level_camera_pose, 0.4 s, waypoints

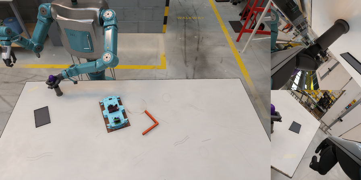R -860 926 1005, 0 100 0, -7 0 -100, 4, tips 18 33 106, 18 61 107, 6 43 74. L -613 1012 863, -48 14 -87, 86 -12 -49, 0, tips 36 -62 103, 20 -35 71, 5 -34 70. Base. Camera 1148, -1 77 64, 100 1 0
R285732501500600500493500400004t500500500i500500500m500500500 L347753466452514413586488451000t500500500i500500500m500500500 B500500500

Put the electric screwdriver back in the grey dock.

R285732501500600500493499400004 L347754466453515413586488451000t499497498i502488485m501490487 B500501500
